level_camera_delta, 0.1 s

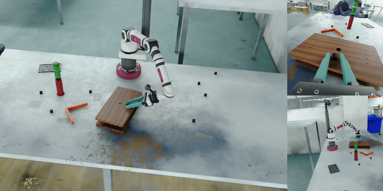R -40 1110 1334, -89 44 9, 10 0 99, 30. Camera 1191, 2 62 79, 100 -4 0

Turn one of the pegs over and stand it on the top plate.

R500502500
